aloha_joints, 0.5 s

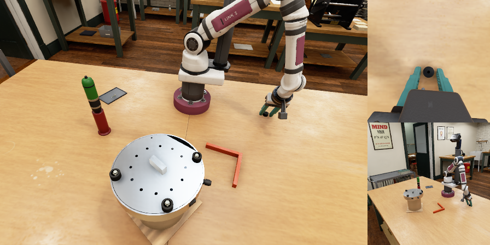R joints -69 44 116 32 42 -156, 26 338 15, -42 3 -91, 7 100 0, 32. Camera 715 33 552, -72 -6 -69, -13 99 5
[-1.202, 0.760, 2.022, 0.553, 0.736, -2.729, 0.40]

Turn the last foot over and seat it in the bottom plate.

[-1.202, 0.759, 2.023, 0.553, 0.735, -2.729, 0.00]
